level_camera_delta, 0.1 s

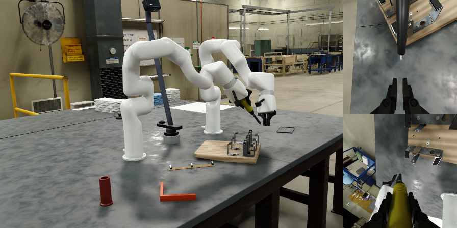R 377 278 1657, 58 74 34, -81 46 37, 33. L 527 408 1764, -12 92 -37, -69 19 70, 11. Camera 538, -1 19 98, 100 4 0

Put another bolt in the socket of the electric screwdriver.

R471490486497500504467 L483487469503504499500
